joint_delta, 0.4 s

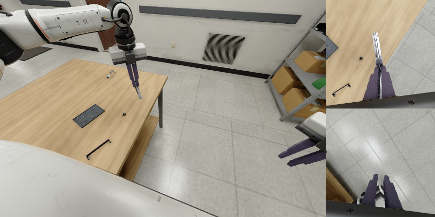R joints 89 73 -87 119 91 -92 89, 382 -329 148, -1 0 -100, -68 -73 0, 17. L joints 105 47 -101 85 -80 91 -102, 519 287 202, 0 0 -100, 65 -76 0, 6. Torso joints 332. Base. Head 18 50. Camera 145 24 537, 61 20 -76, 32 -95 0

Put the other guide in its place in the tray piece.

R496482496494493510497500 L497524498517494494508495 T505 B504500519
